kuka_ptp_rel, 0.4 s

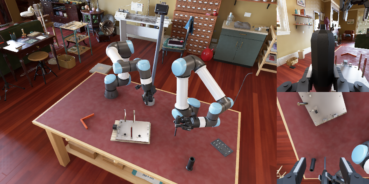R joints 44 15 69 95 83 -41, 410 143 396, 5 22 -97, -100 8 -3, 62. L joints -61 -10 132 31 31 0, 420 372 274, 50 -86 0, -86 -50 0, 32. Camera 1371 488 1252, -72 -33 -61, -42 91 2

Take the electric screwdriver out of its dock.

R: PTP_REL {A1 5.29, A2 11.12, A3 -15.55, A4 -1.01, A5 0.57, A6 9.91}
L: PTP_REL {A1 -0.34, A2 -0.42, A3 1.19, A4 -0.05, A5 0.18, A6 -0.86}
L: GRIP(22.1)
